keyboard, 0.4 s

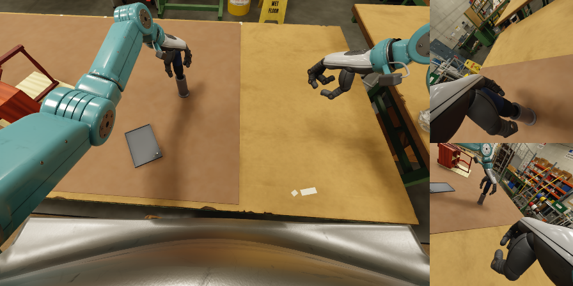R 278 383 355, -12 99 -8, -55 0 83, 5, tips 18 33 107, 18 62 108, 7 43 74. L -129 468 544, -6 100 -1, -65 -5 -76, 62, tips 15 -8 124, 23 -85 125, 7 -85 125. Base. Camera 1352, 0 89 46, 100 0 0

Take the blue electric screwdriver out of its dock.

R> x1 L> f3 x1 thumb 0 0 1
